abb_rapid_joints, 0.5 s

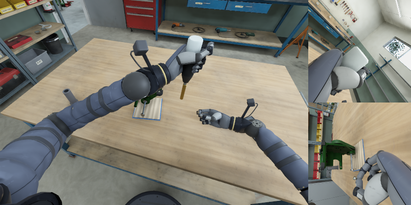R joints 16 46 -32 92 125 -47 35, 495 -138 138, -19 97 11, 81 22 -55, 0, tips 18 38 106, 19 50 108, 6 45 63, -10 43 56, -22 41 51. L joints 50 25 -54 124 16 -31 128, 465 -112 442, -7 -99 8, -99 5 -15, 0, tips 37 -65 102, 19 -34 73, 5 -33 72, -9 -28 69, -21 -28 68. Torso joints 691. Base. Head 7 50. Camera 127 9 638, 64 8 -77, 12 -99 0
T_ROB_R: MoveAbsJ [16.0,46.4,-31.9,91.8,124.9,-46.8,35.3], vmax, fine, tool0;
T_ROB_R: g_MoveTo 0.0;
T_ROB_R: Set_thumb [18.0,37.7,106.5];
T_ROB_R: Set_index [19.4,50.5,108.0];
T_ROB_R: Set_middle [6.4,45.3,62.7];
T_ROB_R: Set_ring [-9.7,42.6,55.9];
T_ROB_R: Set_little [-21.6,41.4,51.0];
T_ROB_L: MoveAbsJ [50.5,25.1,-54.3,123.5,16.0,-31.0,127.9], vmax, fine, tool0;
T_ROB_L: g_MoveTo 0.0;
T_ROB_L: Set_thumb [36.6,-65.3,101.8];
T_ROB_L: Set_index [19.4,-34.3,72.9];
T_ROB_L: Set_middle [5.5,-32.8,72.4];
T_ROB_L: Set_ring [-8.5,-28.4,69.0];
T_ROB_L: Set_little [-20.9,-27.7,67.7];
Set_torso [690.8];
Set_base [0.0,0.0,0.0];
Set_head [7.0,50.0];

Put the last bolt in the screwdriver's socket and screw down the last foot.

T_ROB_R: MoveAbsJ [22.8,34.4,-30.6,80.4,130.5,-65.7,18.9], vmax, fine, tool0;
T_ROB_R: Set_thumb [19.9,52.5,97.3];
T_ROB_R: Set_index [22.2,36.8,98.0];
T_ROB_R: Set_middle [6.3,44.6,63.0];
T_ROB_R: Set_ring [-9.9,42.0,56.1];
T_ROB_R: Set_little [-20.9,41.3,51.3];
T_ROB_L: MoveAbsJ [50.9,25.3,-54.5,123.6,16.4,-31.3,127.9], vmax, fine, tool0;
T_ROB_L: Set_thumb [33.1,-73.9,96.4];
T_ROB_L: Set_index [22.4,-44.3,53.9];
T_ROB_L: Set_middle [5.4,-44.8,55.5];
T_ROB_L: Set_ring [-10.1,-42.3,51.5];
T_ROB_L: Set_little [-22.1,-40.8,45.8];
